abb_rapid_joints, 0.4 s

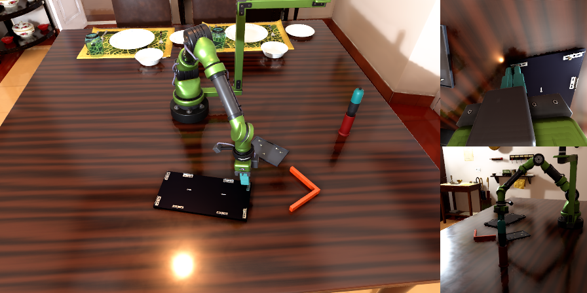R joints -12 39 12 94 -18 50 -64, 437 185 30, 3 9 -100, 97 -26 0, 6. Camera 1111 41 865, -71 6 -70, 9 100 0
MoveAbsJ [-11.9,39.5,12.1,94.4,-17.7,50.5,-64.1], vmax, fine, tool0;
g_MoveTo 6.1;

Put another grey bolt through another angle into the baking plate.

MoveAbsJ [-12.1,40.2,12.0,94.5,-17.6,49.6,-63.7], vmax, fine, tool0;
g_MoveTo 4.4;
